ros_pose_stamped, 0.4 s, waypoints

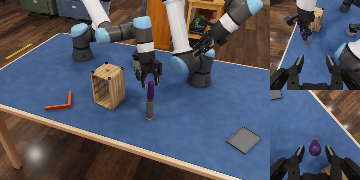R 480 234 209, 24 26 -94, 75 -66 1, 58. L 368 408 361, 11 -62 -78, -99 -17 0, 61. Camera 1363 506 845, -75 -30 -59, -37 93 0
right_pose: {position: {x: 0.4799, y: 0.2337, z: 0.2092}, orientation: {x: -0.895, y: -0.407, z: -0.166, w: 0.069}}
right_gripper: {position: 0.0582}
left_pose: {position: {x: 0.3680, y: 0.4084, z: 0.3607}, orientation: {x: 0.721, y: -0.607, z: 0.256, w: 0.213}}
left_gripper: {position: 0.0608}

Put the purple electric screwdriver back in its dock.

right_pose: {position: {x: 0.4643, y: 0.2159, z: 0.2842}, orientation: {x: -0.896, y: -0.408, z: -0.165, w: 0.069}}
left_pose: {position: {x: 0.3681, y: 0.4085, z: 0.3608}, orientation: {x: 0.721, y: -0.607, z: 0.256, w: 0.213}}
